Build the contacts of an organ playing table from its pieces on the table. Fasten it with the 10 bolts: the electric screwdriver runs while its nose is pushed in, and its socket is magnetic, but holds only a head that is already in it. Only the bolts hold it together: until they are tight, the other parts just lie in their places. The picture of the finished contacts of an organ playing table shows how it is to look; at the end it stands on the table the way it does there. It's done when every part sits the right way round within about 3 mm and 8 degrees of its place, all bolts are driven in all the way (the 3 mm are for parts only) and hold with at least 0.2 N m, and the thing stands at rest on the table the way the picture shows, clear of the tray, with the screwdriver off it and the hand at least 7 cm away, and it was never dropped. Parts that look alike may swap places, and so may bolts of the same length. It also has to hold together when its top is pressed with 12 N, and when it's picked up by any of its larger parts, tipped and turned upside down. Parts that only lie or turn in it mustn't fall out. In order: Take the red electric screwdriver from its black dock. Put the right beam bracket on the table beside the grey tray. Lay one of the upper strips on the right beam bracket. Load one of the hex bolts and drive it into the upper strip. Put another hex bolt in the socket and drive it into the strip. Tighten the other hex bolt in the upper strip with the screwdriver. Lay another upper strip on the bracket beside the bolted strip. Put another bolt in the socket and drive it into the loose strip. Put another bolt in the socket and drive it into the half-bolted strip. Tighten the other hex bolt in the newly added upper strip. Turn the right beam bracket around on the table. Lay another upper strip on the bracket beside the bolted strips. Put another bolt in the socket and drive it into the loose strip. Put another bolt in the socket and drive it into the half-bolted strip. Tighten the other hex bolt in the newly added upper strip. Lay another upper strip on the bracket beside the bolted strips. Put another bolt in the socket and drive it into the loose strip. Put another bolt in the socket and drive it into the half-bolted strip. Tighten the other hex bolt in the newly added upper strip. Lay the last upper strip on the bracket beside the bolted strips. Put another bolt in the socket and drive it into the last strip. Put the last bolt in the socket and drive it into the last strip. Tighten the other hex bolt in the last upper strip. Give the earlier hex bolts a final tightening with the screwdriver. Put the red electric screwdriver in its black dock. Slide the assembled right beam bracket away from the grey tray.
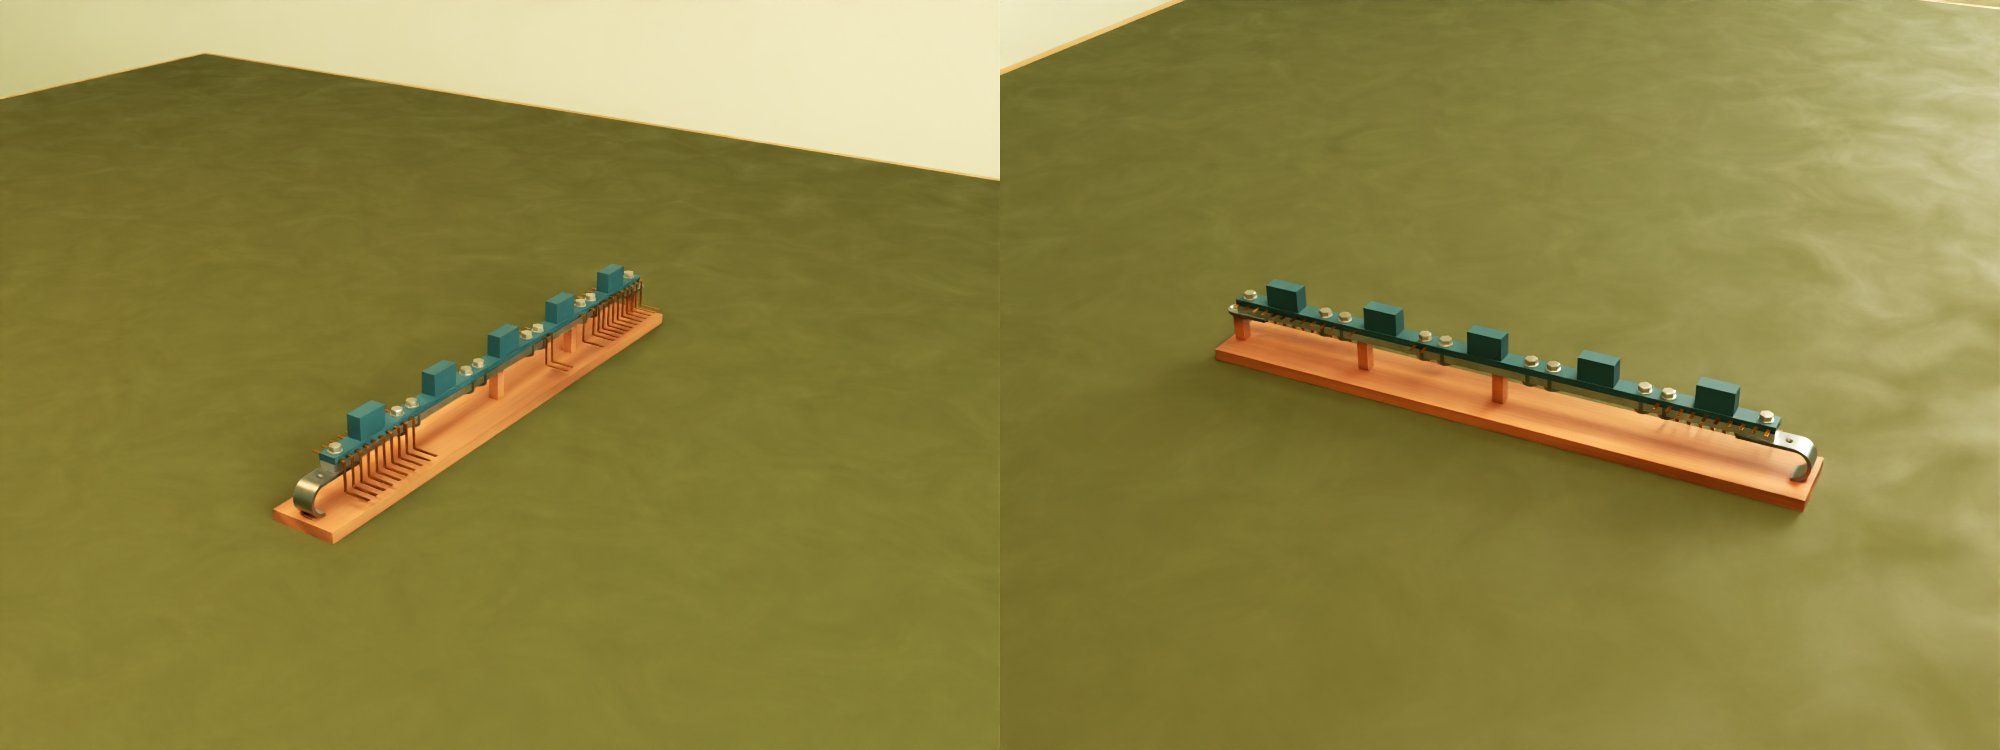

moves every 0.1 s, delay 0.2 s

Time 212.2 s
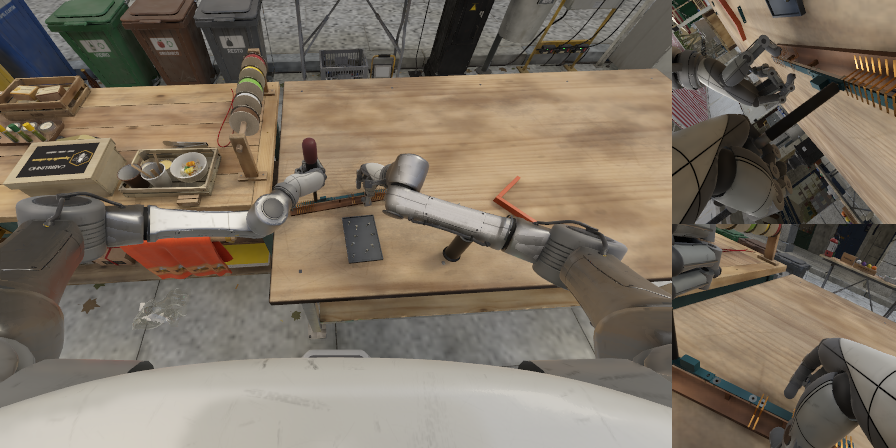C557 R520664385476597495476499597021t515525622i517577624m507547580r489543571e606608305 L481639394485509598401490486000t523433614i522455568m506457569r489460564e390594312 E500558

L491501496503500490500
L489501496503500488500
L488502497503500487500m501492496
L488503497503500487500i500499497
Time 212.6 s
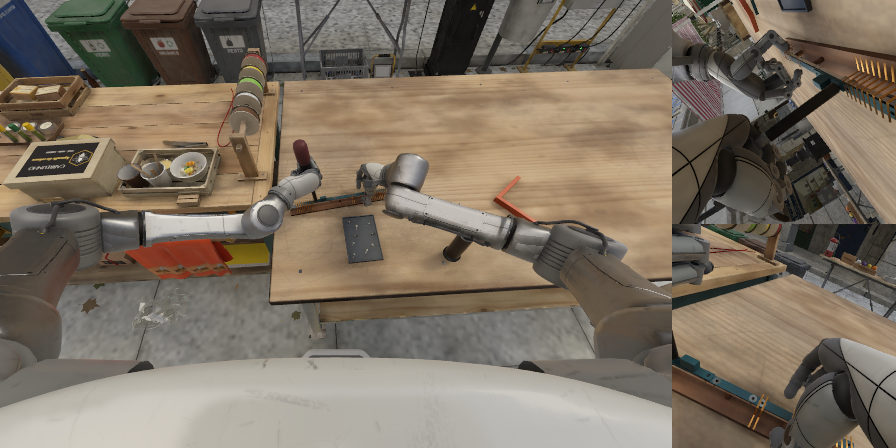C557 R520663385476597495476499597021t515525622i517577624m507547580r489543571e606607305 L478639393486508599401503486000t523433614i522455568m506457569r489461564e388596309 E500558

L488503496503500487500
L489503496503500487500m500492496
L491504497503500488500
L492503497503500491500
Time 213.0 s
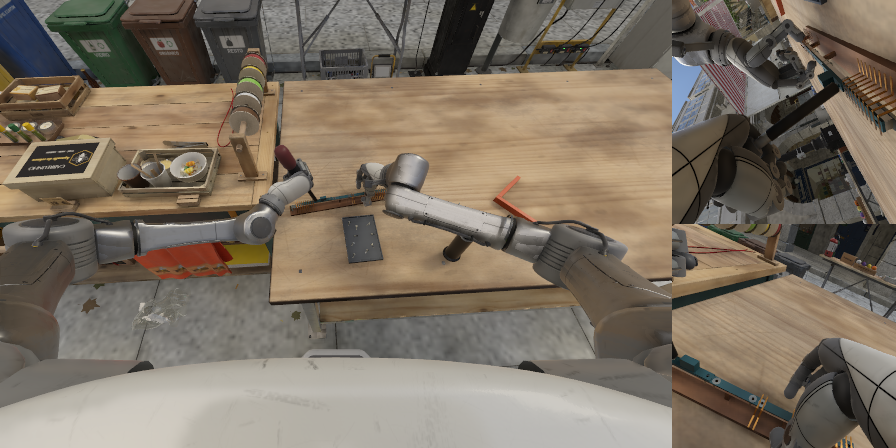C557 R520663385476597495476499597021t515525622i517577624m507547580r489543571e606607305 L473640392487507599404523486000t523433614i522455568m506457569r489461564e385599304 E500558

L495502498502500494500e502501502
L498500499501500497500
R501499499 L499497499
L499495499m499492496
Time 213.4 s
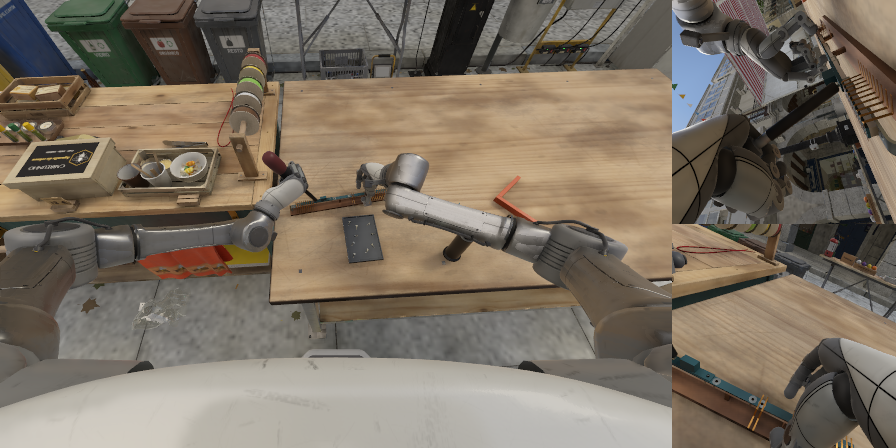C557 R520663385476597495476499597021t515525622i517577624m507547580r489543571e606607305 L471641392488506599408536487000t523433614i522455568m506457569r489461564e385600303 E500558

L499493499
L499493499500500500500
L499494499
L500495499
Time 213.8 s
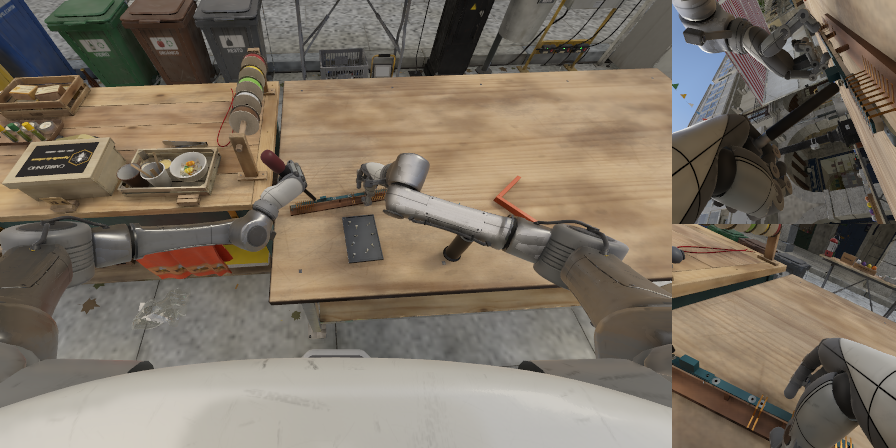C557 R520663385476597495476499597021t515525622i517577624m507547580r489543571e606607305 L470639391488505599408536487000t523433614i522455568m506457569r489461564e385600303 E500558

Lr500492493
hold
hold
hold
Li499499496
hold
Lm500492496
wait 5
Lr499493493
hold
hold
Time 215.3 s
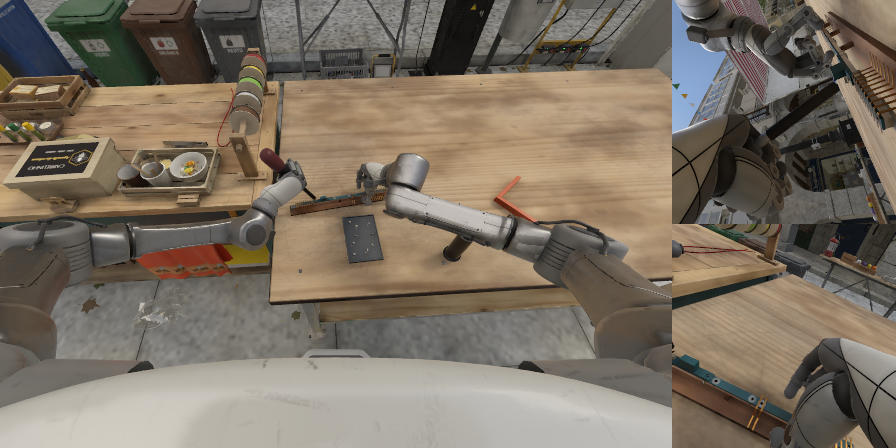C557 R520663385476597495476499597021t515525622i517577624m507547580r489543571e606607305 L470638391488505599408536487000t523433614i522455568m506457569r489460564e384599303 E500558

hold
hold
Li500499497
hold
hold
hold
hold
hold
hold
hold
hold
hold
Lm501492495
hold
hold
Lm500492496
hold
hold
Lm499492496
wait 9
R500497499 L500495498
R500493499 L499490497
R500488498500497500500 L498483493498500500500
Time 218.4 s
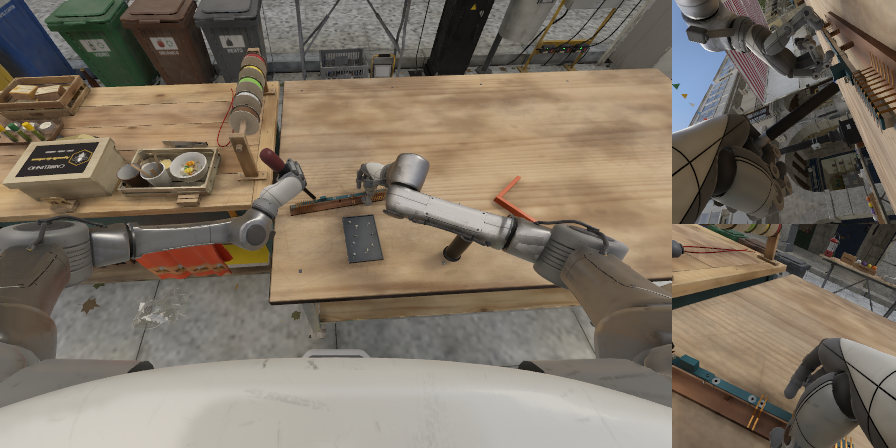C557 R520663385476597495476499597021t515525622i517577624m507547580r489543571e606607305 L470638391488505599408536487000t523433614i522455568m506457569r489460564e384599303 E500558

R500485496500492499500 L498476488497501499500
R498485492501483497500 L495478485493502496500
R497487488502475496500i500499500 L492484485486503493500
R497492484502469495500t501504500i501496500 L491494487480504490500e480477493
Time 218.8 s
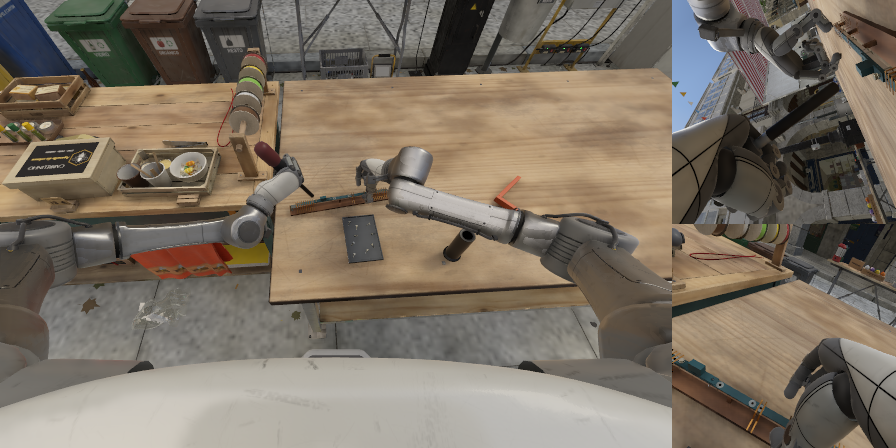C557 R520658383478597494468499595021t515525622i517577624m507547580r489543571e608604306 L469631388489508599408537487000t523433614i522455568m506457569r489460564e380596301 E500558

R497495482503466495500t501507500i501492500 L491504488475506488500
R498497481504465496500t502510500i501490500 L492512490473506488500
R498500479504465496500t500501500i500498500 L494517490472506489500e488483497
R498501478504465497500t500504499i500495498m500500498r500500498 L496521489472506489500e492486499
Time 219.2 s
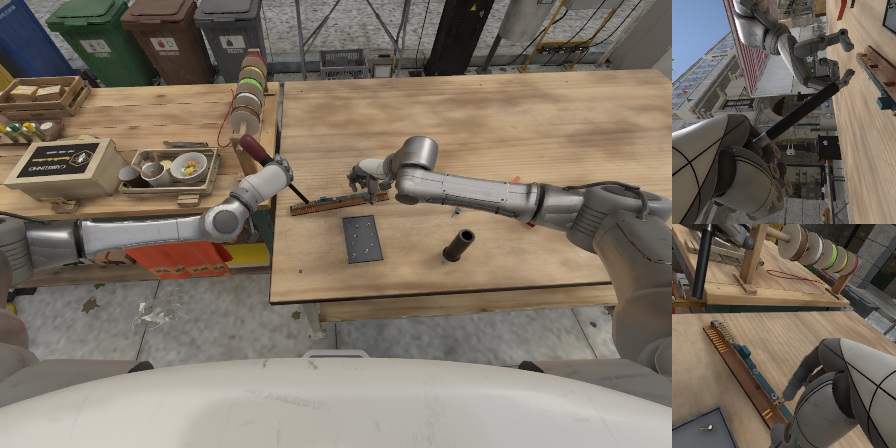C557 R518656377489599491429499570014t516529622i518572624m507547580r489543571e613591313 L466632382499540592413545480000t523433614i522455568m506457569r489460564e371588297 E500558

R497502478505465498500t500507498i501493497m500500496r500500497 L498523488472507490500
R498503480505466498500t501508498r500500497 L500524488472507491500
R498505481505467498500t500506499m500500497r500500497 L502525488473506492500r499492494
R498506484504473499500t500503500i501497500m500500497r500500497 L501521491478504494500
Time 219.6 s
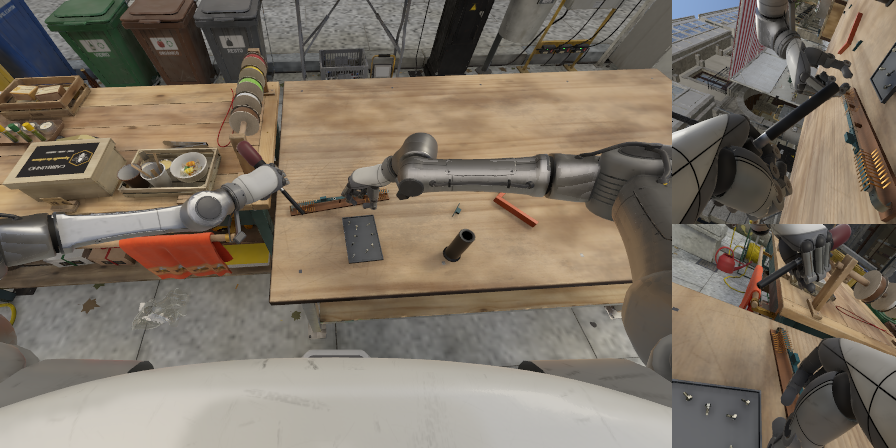C557 R518657368498600496403499525003t517536621i519564622m507547577r489543569e614576321 L465643376516572568418548468000t523433614i522455568m506457569r489460564e367582295 E500558

R499506489502481500500t500502500m500500497r500500497 L500514493485503496500i500500497e510534483
R499503493501489500500t499502500i500497500m500500497r500500497 L501507496492502498500e508523489
Rt500497502i499503502m500500506r500500505 Lr499493493
L501498499499500500500
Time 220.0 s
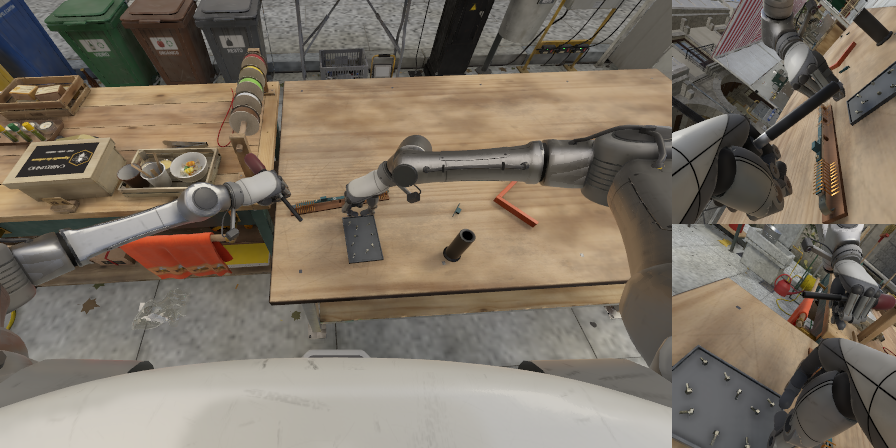C557 R517660363499600501400499490000t518540621i520561622m507547573r489543566e610572325 L466652371526586543420545460000t523433614i522455568m506457569r489460565e369594288 E500558

R501500499 L501498499500500500500
hold
Rm500501501
L500498499501500501500
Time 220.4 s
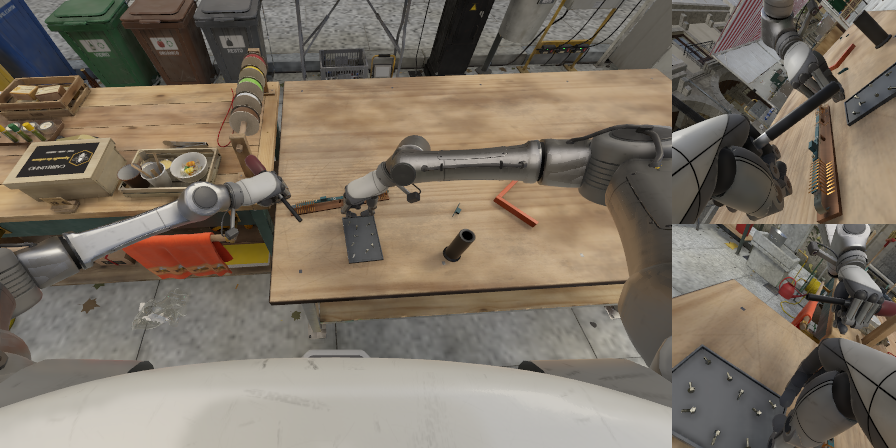C557 R517660363499600501401499488001t518538622i519564624m507546579r489543571e609572325 L466653371527587542420545459000t523433614i522455568m506457569r489460564e370596287 E500558

hold
Lm501492496
Lr500493492
hold
Lm500492496
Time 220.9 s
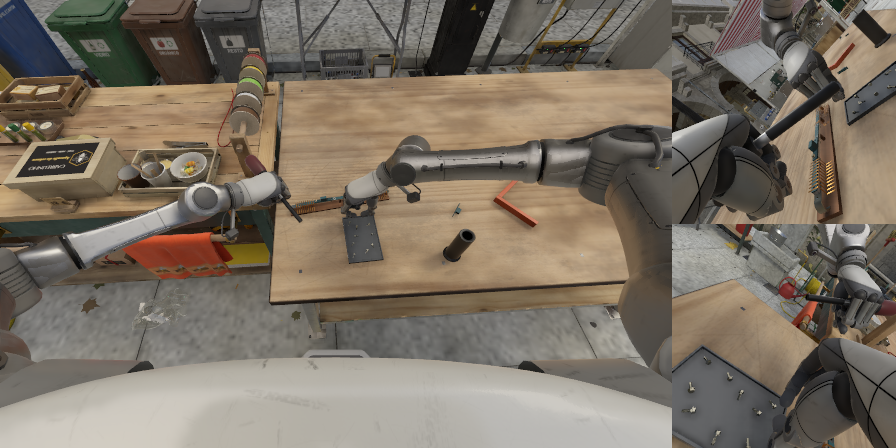C557 R517660363499600501401500489002t518538623i519564624m507547580r489543571e609572325 L466653371527587542420544460000t523433614i522455568m506457569r489460564e370596287 E500558

Li499499497
hold
hold
Lm499492496
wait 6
Li500499496r499493493
hold
hold
hold
hold
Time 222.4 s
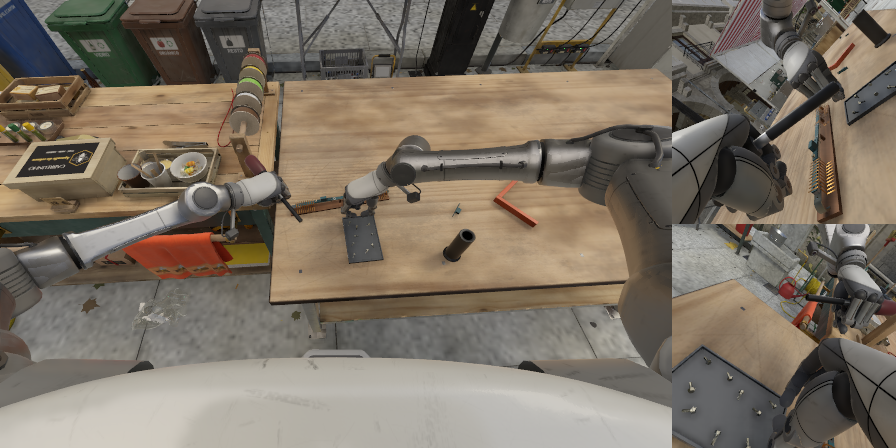C557 R517660363499600501401500489002t518538623i519564624m507547580r489543571e609572325 L466653371527587542420544460000t523433614i522455568m506457569r489460564e370596287 E500558

hold
hold
Lm500492496
hold
hold
hold
Li500499497
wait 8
R501500498
R500502497
R500505495
R499508492
R499510491
R499511491
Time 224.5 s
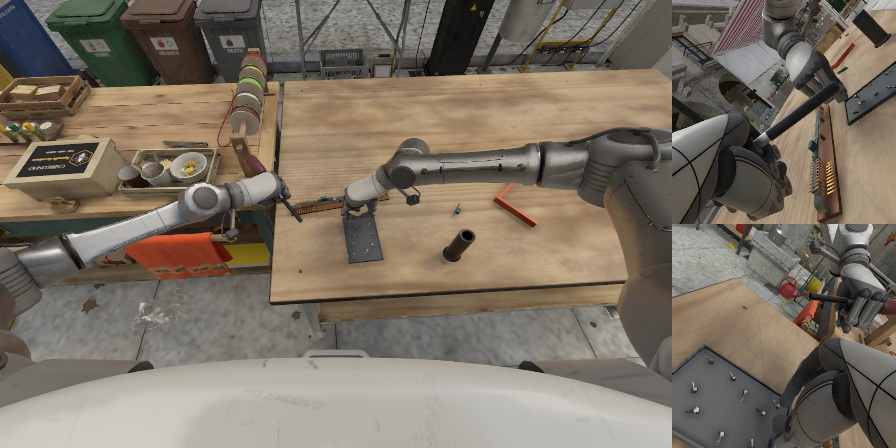C557 R517662361499600501401500489002t518538623i519564624m507547580r489543571e609573325 L466653371527587542420544460000t523433614i522455568m506457569r489460564e370596287 E500558

R499510492e496505500
R499508494 Le501499503
R500506497
R500504498
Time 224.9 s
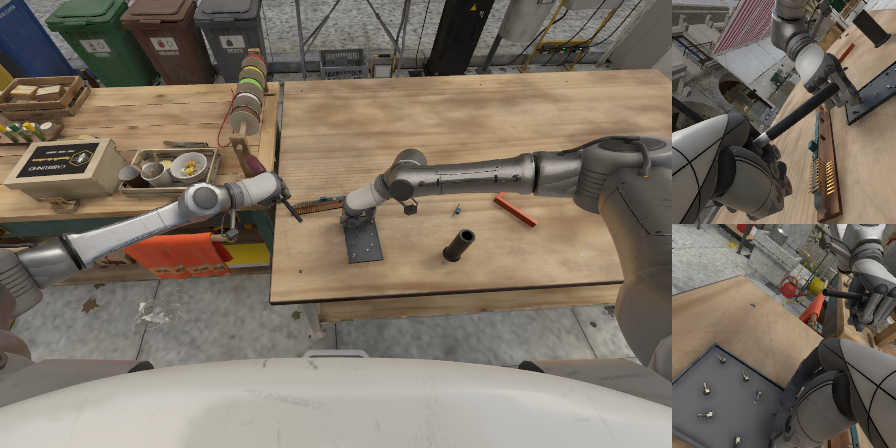C557 R516667358500600501401500489002t518538623i519564624m507547580r489543571e609576324 L466653371527587542420544460000t523433614i522455568m506457569r489460564e370597287 E500558

R500502499
R501502499
Lm501492495
R501500498
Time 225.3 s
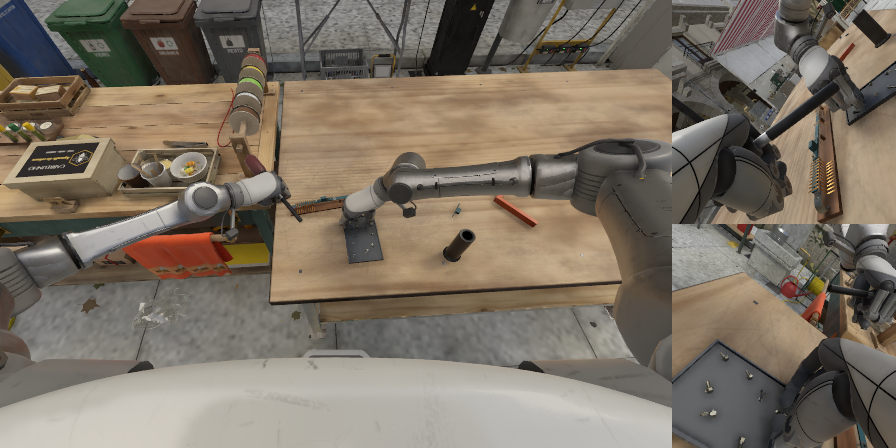C557 R516669358499600501401500489002t518538623i519564624m507547580r489543571e608577324 L466653371527587542420544460000t523433614i522455568m506457569r489460564e370596287 E500558

hold
Lm500492496
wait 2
Rt500502500 Lm499492496
Rt501505500i500496501
hold
Rt501505500i500496501
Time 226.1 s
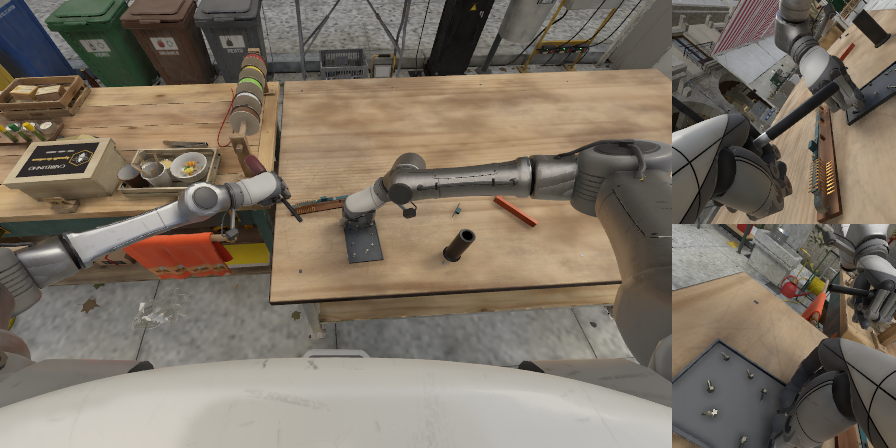C557 R516669358499600501401499489002t518538623i519564623m507547580r489543571e609577324 L466653371527587542420544460000t523433614i522455568m506457569r489461564e370596287 E500558

Rt501505500i501495500
Ri501495500
Rt500503499i500497499
Rt501506498i501495498m500500497r500500497
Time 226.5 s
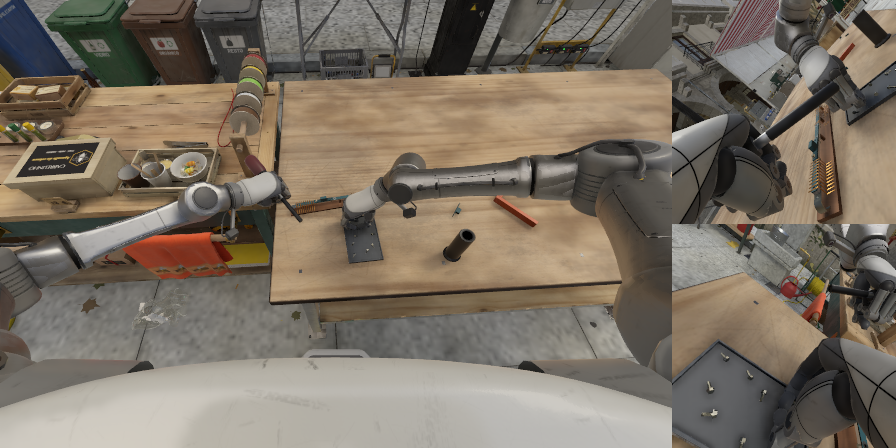C557 R516669358499600501401499489000t519544623i519559624m507547580r489543571e609577324 L466653371527587542420544460000t523433614i522455568m506457569r489460564e370596287 E500558

hold
R501499499t501507497i501494497m500500496r500500497
R501498499t501507497m500500497r500500497
R500496499t501507497m500500497r500500497
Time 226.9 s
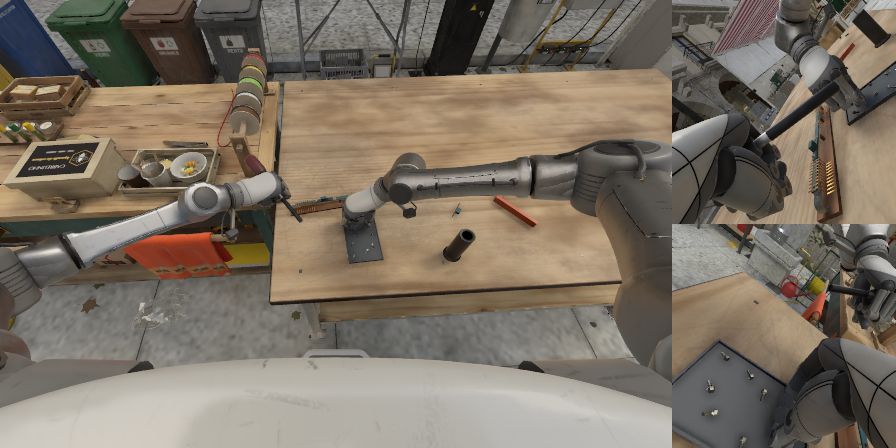C557 R516669358499600501401499489000t519546623i520557624m507547578r489543569e608577324 L466653371527587542420544460000t523433614i522455568m506457569r489460564e370596287 E500558

R500494499t501507497m500500497r500500497 Lr500492494
R500493499t501507497m500500497r500501497
R500492499t501507497m500500497r500501497
R500493499m500500497r500501497
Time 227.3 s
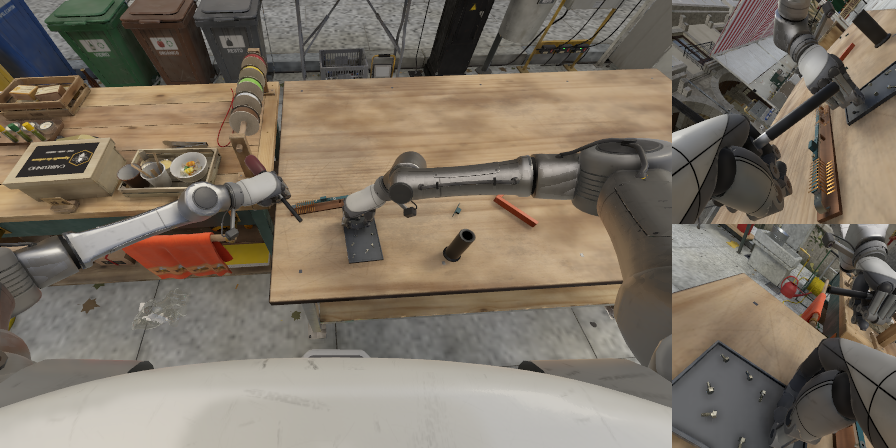C557 R516668358499600501401500489000t519546623i519557624m507547574r489543565e609577324 L466653371527587542420544460000t523433614i522455568m506457569r489460564e370596287 E500558

R500495499m500500497 Lr499493493
R500497499t500507497m500500497r500501498
R500498499t500507497m500501497
Rt500507497r500502499 Lm500492496
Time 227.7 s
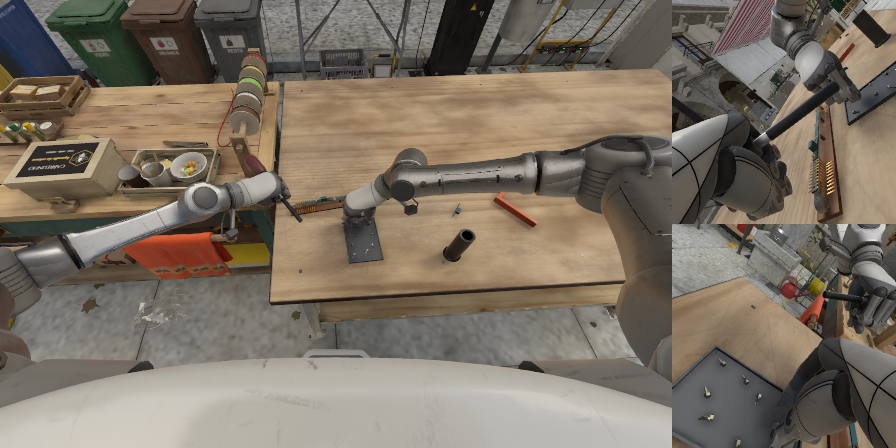C557 R516665358499600501401500489000t519546623i519557624m507548570r489545562e609575324 L466653371527587542420544460000t523433614i522455568m506457569r490460564e370596287 E500558

Rt500507497
Rt500507497
Rt500507497
Rt500507497
Rt500507497
Rt500507497
Rt500507497 Lr499493492
Rt500507497
Rt500507497 Li499498497
R501495497500498500500t500507497 L504499500
R502490494500494500500t500507497 L509500501
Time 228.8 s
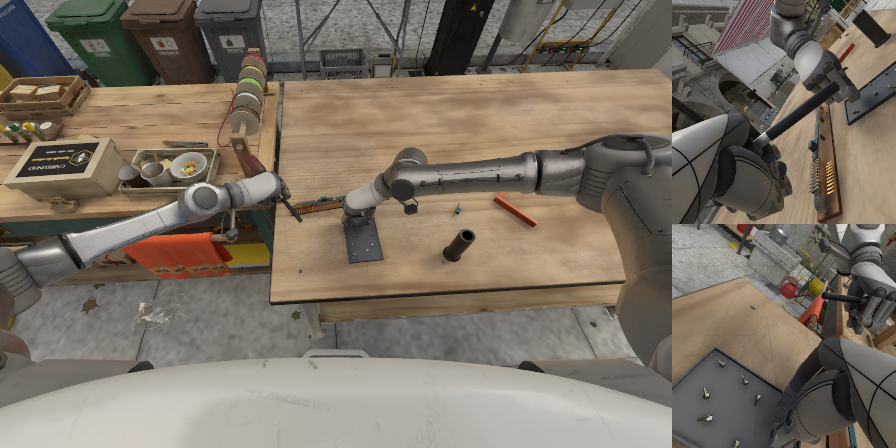C557 R516665358499600501401500489000t519546623i519557624m507549568r489547560e609575324 L466653371527587542420544460000t523433614i522455568m506457569r489460564e370596287 E500558

R505484487500487500500t500507497 L518502502
R507480478500479500500t500507497 L528504504500499501500
R507481473500473500500t500507497 L536505504
R506484472499471500500t500507497 L537505505
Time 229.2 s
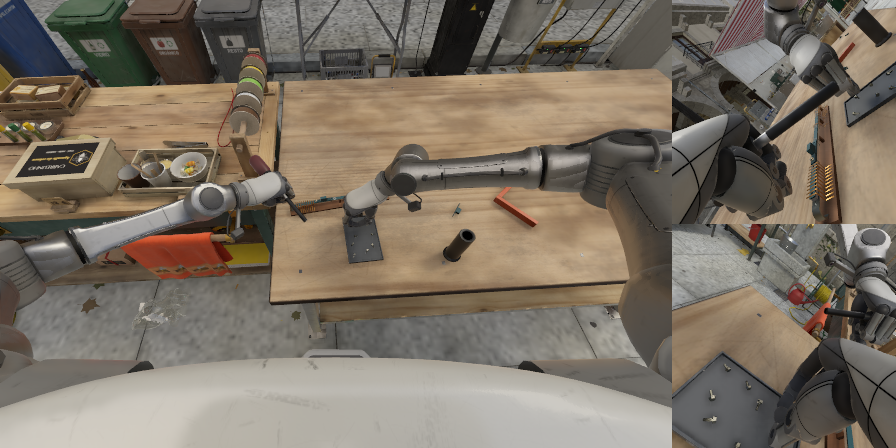C557 R517661356499600501402500479000t519546623i519557624m507549568r489547560e611572325 L470654372527587542420545460000t523433614i522455568m506457569r489460564e372595291 E500558

R503489477499474500500t500507497e491493508 L536507503r500493493
R498492485499480500500t500507497 L536507499501500501500
R496494493499488499500t500507497 L534507497i500499497
R496497498t500507497 L531506494
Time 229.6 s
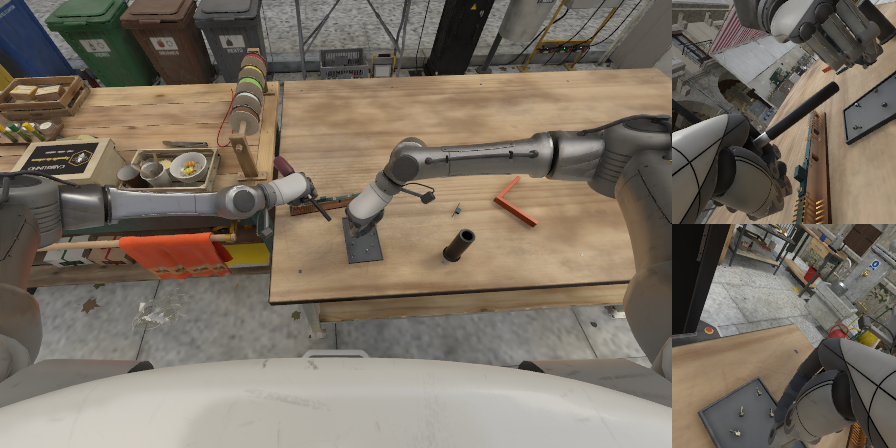C557 R519655345498600502418499443000t519546623i519557624m507549568r489547560e610568326 L486657374526587542420544459000t523433614i522455569m506457569r489460564e382581313 E500558

Rt500507497 L524504493m500492495e522502514
Rt500507497 L516502492
R500499499t500507497 L508501493
Rt500507497 L504500494r499493493
